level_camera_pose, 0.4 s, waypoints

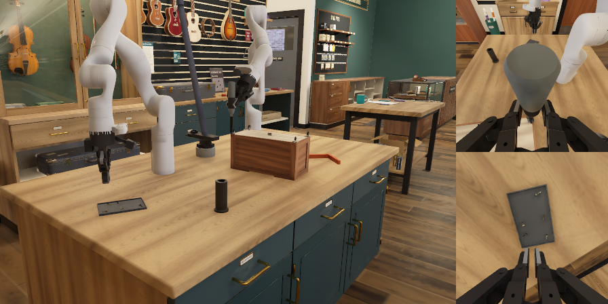R -389 352 1094, 0 100 0, 19 0 -98, 9. L 24 167 1562, -49 65 -59, -77 0 64, 30. Camera 464, 0 24 97, 100 -1 0
R403588524500600500519500402009 L506542641451565441423500564030

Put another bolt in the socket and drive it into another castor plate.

L506542640451565441423500564000
